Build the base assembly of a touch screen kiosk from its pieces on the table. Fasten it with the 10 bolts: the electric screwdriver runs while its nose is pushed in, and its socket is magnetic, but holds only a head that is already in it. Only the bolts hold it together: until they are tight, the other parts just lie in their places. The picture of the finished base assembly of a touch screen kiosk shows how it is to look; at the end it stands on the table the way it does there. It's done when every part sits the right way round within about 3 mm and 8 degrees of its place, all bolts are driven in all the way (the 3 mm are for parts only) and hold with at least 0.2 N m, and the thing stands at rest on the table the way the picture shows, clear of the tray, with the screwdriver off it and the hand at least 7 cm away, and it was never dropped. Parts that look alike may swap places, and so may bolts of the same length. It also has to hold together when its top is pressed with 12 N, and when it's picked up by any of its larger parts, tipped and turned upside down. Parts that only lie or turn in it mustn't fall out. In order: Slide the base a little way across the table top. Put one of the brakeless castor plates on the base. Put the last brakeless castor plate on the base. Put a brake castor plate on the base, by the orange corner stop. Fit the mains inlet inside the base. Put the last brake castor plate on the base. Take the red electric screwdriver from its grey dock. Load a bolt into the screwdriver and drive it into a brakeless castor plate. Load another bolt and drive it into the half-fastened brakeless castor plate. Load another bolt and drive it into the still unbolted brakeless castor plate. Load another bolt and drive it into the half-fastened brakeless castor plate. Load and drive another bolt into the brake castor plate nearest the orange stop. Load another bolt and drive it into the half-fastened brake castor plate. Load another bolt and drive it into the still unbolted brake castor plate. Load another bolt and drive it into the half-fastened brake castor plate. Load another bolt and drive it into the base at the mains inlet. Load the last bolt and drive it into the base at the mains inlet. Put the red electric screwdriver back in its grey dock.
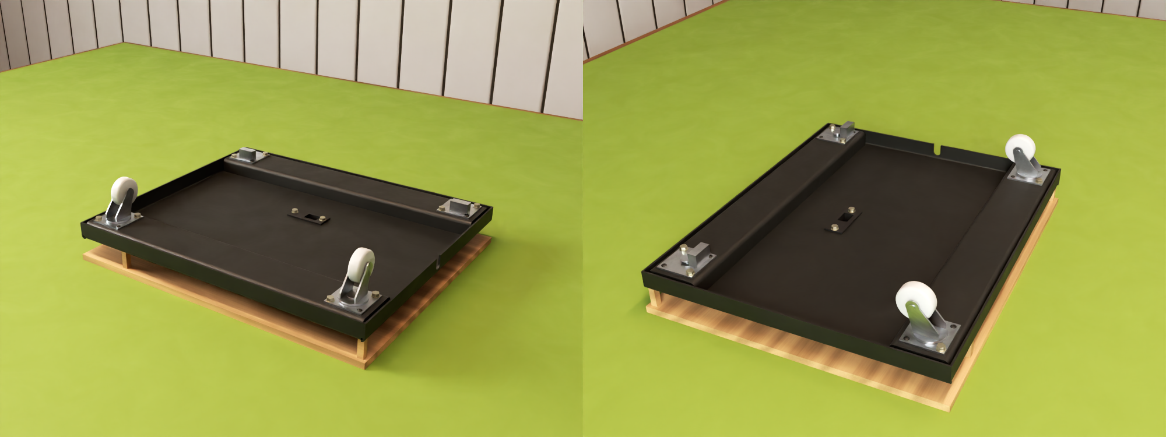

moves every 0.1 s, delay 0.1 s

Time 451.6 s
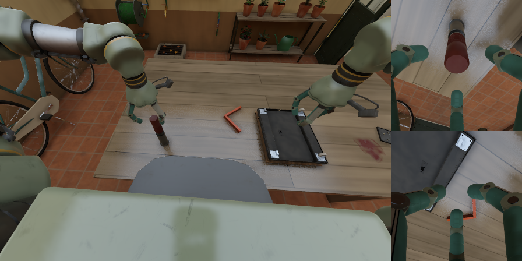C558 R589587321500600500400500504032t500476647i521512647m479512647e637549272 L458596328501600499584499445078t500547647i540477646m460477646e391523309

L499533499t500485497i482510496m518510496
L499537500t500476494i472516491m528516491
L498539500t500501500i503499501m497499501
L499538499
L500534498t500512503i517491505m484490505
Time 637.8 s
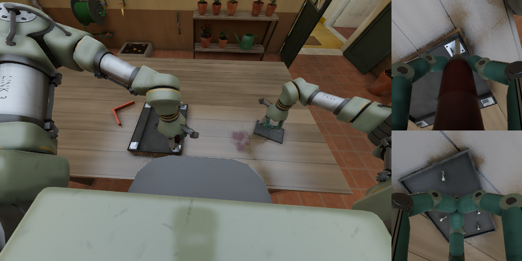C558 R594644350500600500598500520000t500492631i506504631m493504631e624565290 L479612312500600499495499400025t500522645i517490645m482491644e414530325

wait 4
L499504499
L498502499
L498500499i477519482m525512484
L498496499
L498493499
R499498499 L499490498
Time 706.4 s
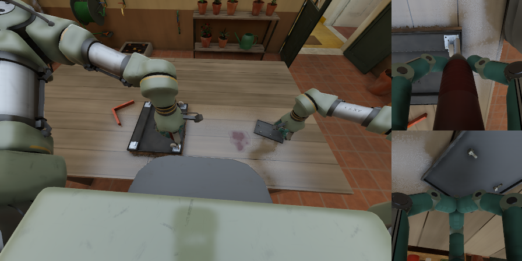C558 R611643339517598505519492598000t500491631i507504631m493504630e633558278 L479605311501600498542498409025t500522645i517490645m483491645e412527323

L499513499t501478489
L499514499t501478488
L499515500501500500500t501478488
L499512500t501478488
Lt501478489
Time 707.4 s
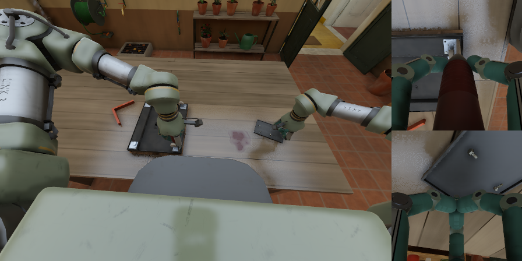C558 R611643339517598505519492598000t500491631i507504631m493504630e633558278 L479611312501600498542498409025t500522645i516489645m482492644e413532324

L499487499
L499483499
L499478499
L499477498
L499478497
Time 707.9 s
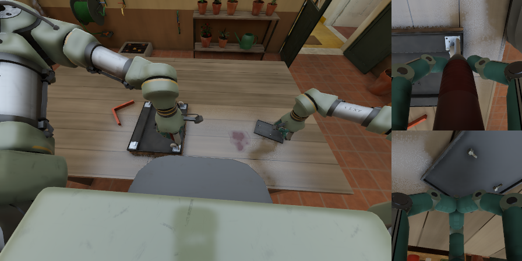C558 R611643339517598505519492598000t500491631i507504631m493504630e633558278 L479606312501600499542498409025t500522645i516489645m482491645e412529323

L499484498
hold
hold
hold
hold
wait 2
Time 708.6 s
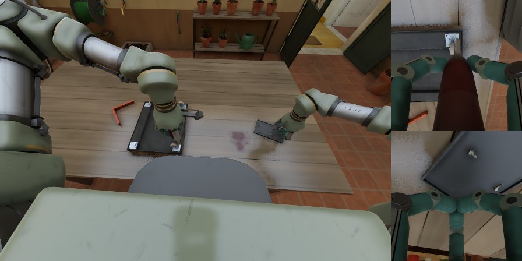C558 R611643339517598505519492598000t500491631i507504631m493504630e633558278 L479601311501600499542499409025t500522645i516489645m482491645e411525322

hold
hold
hold
hold
hold
hold
hold
hold
hold
hold
hold
hold
hold
hold
hold
hold
hold
hold
hold
Lm526514482
hold
hold
hold
Li475516481
hold
hold
hold
hold
hold
hold
hold
hold
hold
hold
hold
hold
Lt500478489
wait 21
L499498499500498500500
L499497498500495500500
L500496498500489500500
L500495498500480500500
L499497498501473500500
L498500499501469500500
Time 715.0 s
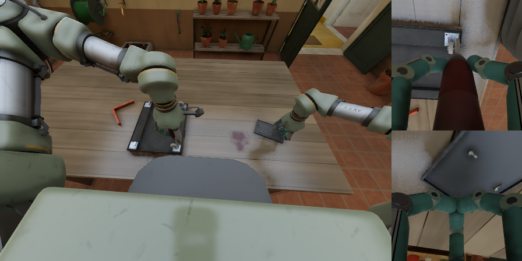C558 R611643339517598505519492598000t500491631i507504631m493504630e633558278 L479601311501600499555499417025t500522645i516489645m482491645e411525322

L498503499501470499500
L498503499500476499500
L498503499500483500500
L499501499500491500500
hold
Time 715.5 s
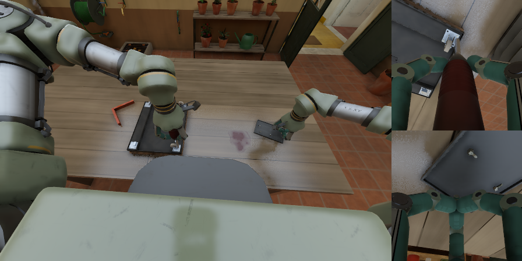C558 R611643339517598505519492598000t500491631i507504631m493504630e633558278 L479602311501600500581499441025t500522645i516489645m482491645e411529322

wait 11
Lm526515482
hold
hold
hold
hold
Lm526514482
hold
hold
hold
hold
hold
hold
hold
hold
L498501498
L498506498i475517481
L498512497
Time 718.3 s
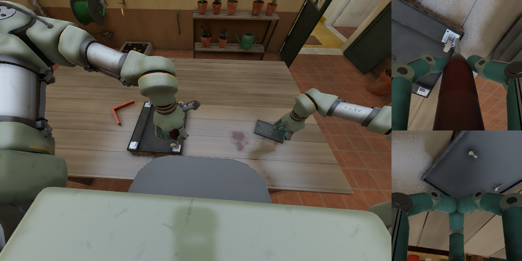C558 R611643339517598505519492598000t500491631i507504631m493504630e633558278 L479603311501600500582499443025t500522645i516489645m482491645e411529323

L500516498
L501516498
L501513499
L499508499
L499505500
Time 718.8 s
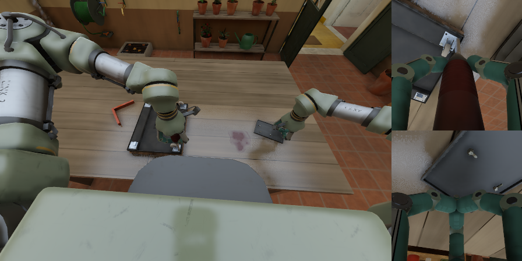C558 R611643339517598505519492598000t500491631i507504631m493504630e633558278 L479609311501600500582499443025t500522645i516489645m482491645e412534324

L498502499
hold
L498502499
L498503499
L498503498
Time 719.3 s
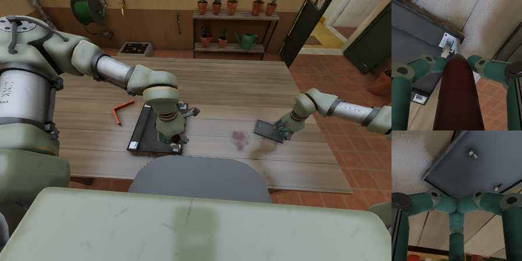C558 R611643339517598505519492598000t500491631i507504631m493504630e633558278 L479610311502600500582499443025t500522645i516489645m482492645e412535324

L499503498
hold
L499502499
L499502499500500500500
Li477519481
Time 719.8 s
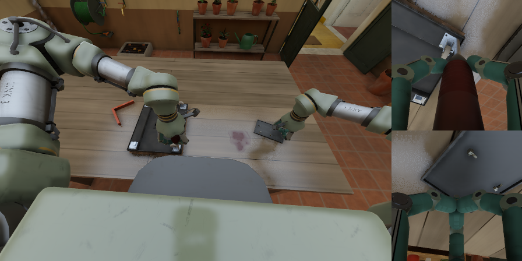C558 R611643339517598505519492598000t500491631i507504631m493504630e633558278 L479611311501600500582499443025t500522645i515488645m481492645e412535324

L498503499
hold
L498505499m527513482
L498506499
L499507499
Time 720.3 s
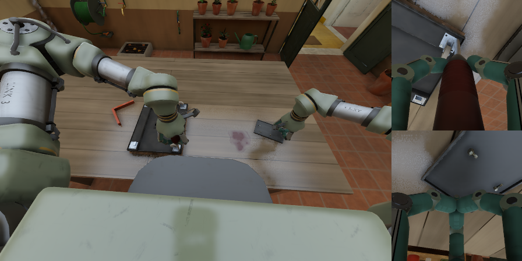C558 R611643339517598505519492598000t500491631i507504631m493504630e633558278 L479611311501600500582499443025t500522645i515489645m482492645e412535324

hold
hold
Li476517482
hold
hold
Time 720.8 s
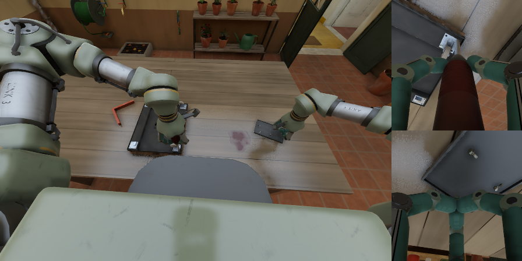C558 R611643339517598505519492598000t500491631i507504631m493504630e633558278 L479612312501600500582499443025t500522645i515488644m482492644e412536325

L498503499
L498497499
L498492499
L499489498t500478488
L499486498
L500480498
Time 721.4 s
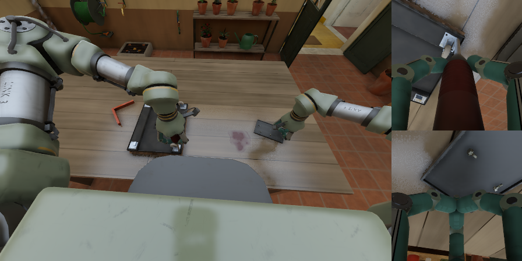C558 R611643339517598505519492598000t500491631i507504631m493504630e633558278 L479610311501600500582499443025t500522645i516488645m482492645e411535324

L500475498
L499477497
L499482498
hold
hold
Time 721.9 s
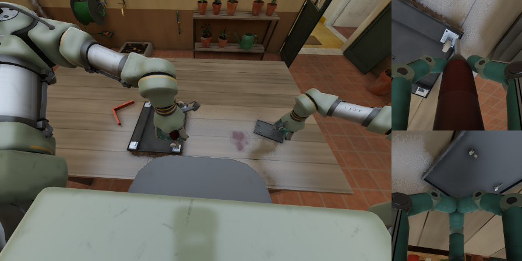C558 R611643339517598505519492598000t500491631i507504631m493504630e633558278 L479603311501600500582499443025t500522645i516488645m482492645e411529323

hold
hold
hold
hold
hold
L499498499
hold
hold
hold
hold
hold
hold
hold
Li475516481
hold
hold
hold
hold
hold
hold
hold
hold
hold
hold
hold
hold
hold
Lm527514482
hold
hold
hold
hold
hold
hold
hold
hold
hold
hold
hold
hold
hold
hold
hold
hold
hold
hold
hold
hold
hold
hold
hold
hold
hold
hold
hold
hold
hold
hold
hold
hold
Li476517482
hold
hold
Li475517481
hold
hold
hold
hold
hold
hold
hold
hold
hold
hold
Lt500478489
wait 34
R498498499
R492496498501500502500 L500499502500503496500
R484493497501501505500 L501499505500507492500
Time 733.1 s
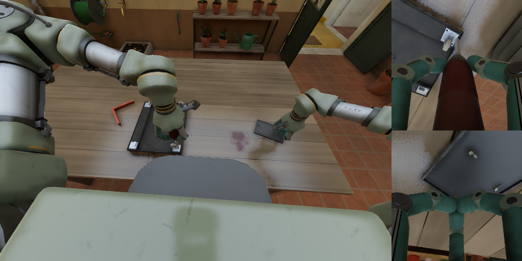C558 R611643339516598505519492598000t500491631i507504631m493504630e633558278 L479602311501600500582499443025t500522645i515488645m482492645e411529323

R469490496501503510500 L504501512500513485500
R457489496501505513500 L506502517501519478500
R447490496501506516500 L508503522503524473500e453530479
R444491496500507518500 L509503525506526469500
R443491495500507519500 L510503526508526468500
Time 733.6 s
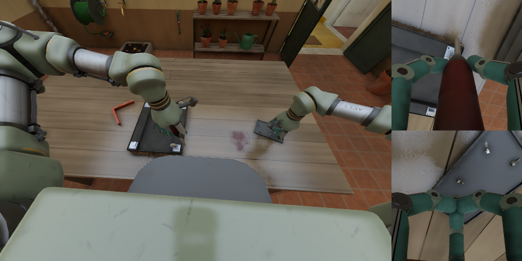C558 R598640338504600506525493597000t500491631i507504631m493504630e633559278 L482603316523597498567483428025t500522645i515488645m482492645e399536318

R443491495500507520500 L511503525510525467500
R443493495499507519500 L512504525512524467500
R442494496499507520500 L513505525514523467500
R442494496498506519500 L513507524516520469500
R442494495498506520500 L514508522516517471500
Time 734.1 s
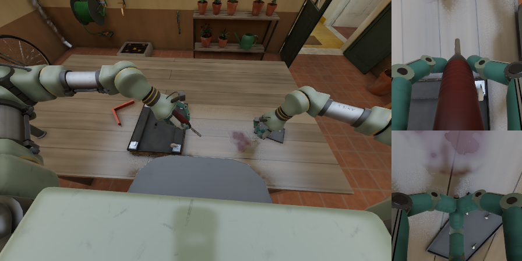C558 R574637336478597506535502594000t500491631i507504631m493504630e631563280 L488604327563578495526473407025t500522645i515488645m482492645e384552308

R442493494498506519500 L516511516513512478500
R442494494498507520500 L517512510509507485500
R441495494497506519500 L517511504
R441496494497506519500 L514508501
R442496494496505519500e483523511 L509503500501501499500
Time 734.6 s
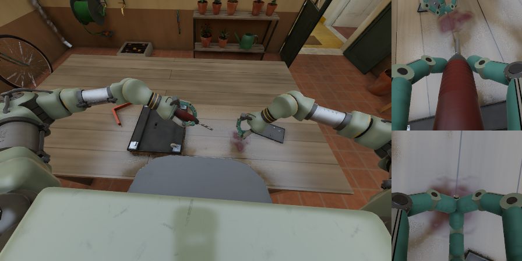C558 R547635334450587506541518589000t500491631i507504631m493504630e626573283 L496609333582557493503484401025t500522645i515488645m481492645e385568306

R445496495496505518500
R456496496497504515500
R468497497498503511500
R483497498
hold
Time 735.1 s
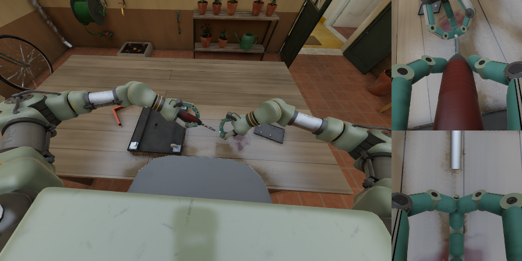C558 R527635332433574505541531586000t500491631i507504631m493504630e621581286 L498611334582556493502485401025t500522645i515488645m481492645e386569306

R498498499
hold
hold
hold
hold
hold
hold
hold
hold
R500499499
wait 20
R499497498
R496494498 Li476518481
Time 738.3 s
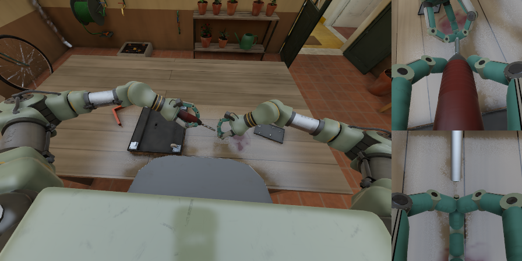C558 R526634332432573505541532585000t500491631i507504631m493504630e621581286 L497611334582556493502485401025t500522645i515488645m481492645e386569306

R493492498501500500500
R492491499
R493491499501500499500
R494492499
R495493499
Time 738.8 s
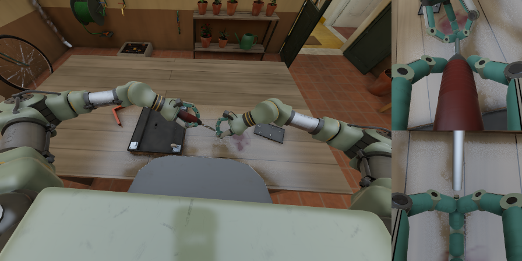C558 R524632332433574506541531586000t500491631i507504631m493504630e621581287 L497611334582556493502485401025t500522645i515488645m482492645e386569306

hold
R498496499
hold
R498498499t500501500
hold
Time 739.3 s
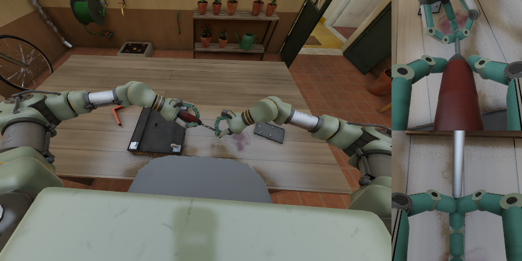C558 R523630332433574506541531586000t500491631i507504631m493504630e620580288 L497611334582556493502485401025t500522645i515488645m482492645e386569306

R499500499
Ri497498499
R500501499
R500500499500501498500
R499499498500500495500t500502499m503499499
